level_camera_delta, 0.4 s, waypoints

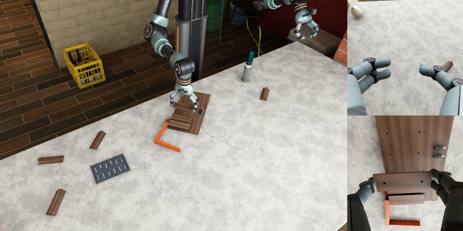R 50 898 973, 1 100 0, 96 -1 -29, 98, tips 0 -62 145, 12 53 147, -12 53 146. L 713 704 1290, 27 71 -65, -93 0 -38, 47, tips 0 33 129, 12 -31 130, -12 -32 130. Base. Camera 964, 0 70 71, 100 0 0

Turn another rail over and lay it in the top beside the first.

R501517500500500500485t500514501i500490500m500489500 L500500500500500500501i500500500m500500501 B500500500
